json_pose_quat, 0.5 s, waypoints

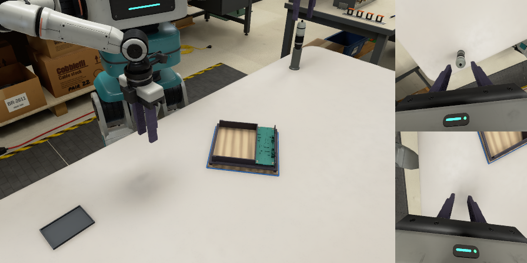R 429 -120 146, 0 1 -100, 95 30 1, 40. L 85 701 241, 2 1 -100, -6 -100 -1, 62. Base. Camera 1157 -319 718, -71 35 -61, 45 89 -1
{"right": {"position": [0.429, -0.120, 0.146], "rotation": [0.000, -0.591, -0.806, -0.004], "gripper": 0.040}, "left": {"position": [0.085, 0.701, 0.241], "rotation": [0.006, -0.999, 0.031, -0.010], "gripper": 0.062}, "base": [0.000, 0.000, 0.000]}

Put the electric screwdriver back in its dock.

{"right": {"position": [0.429, -0.119, 0.147], "gripper": 0.039}, "left": {"position": [0.085, 0.702, 0.254], "rotation": [0.001, -0.999, 0.032, -0.009]}, "base": [-0.001, 0.000, 0.000]}
